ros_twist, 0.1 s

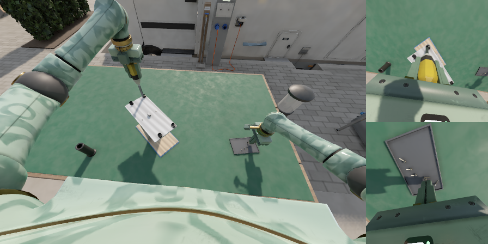R 436 -358 32, 0 1 -100, 99 12 0, 2. L 568 266 333, 0 0 -100, 1 -100 0, 33. Base. Head 5 57. Camera 113 7 677, 54 5 -84, 9 -100 0

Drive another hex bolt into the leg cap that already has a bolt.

right_twist: {linear: {x: -0.012, y: 0.182, z: 0.023}, angular: {x: 0.27, y: -0.06, z: -0.04}}
right_gripper: {position: 0.000}
left_twist: {linear: {x: 0.000, y: 0.000, z: 0.000}, angular: {x: 0.00, y: 0.00, z: 0.00}}
left_gripper: {position: 0.000}
cmd_vel: {linear: {x: 0.000, y: 0.000}, angular: {z: 0.00}}
head: {pan: 0.00, tilt: 0.00}
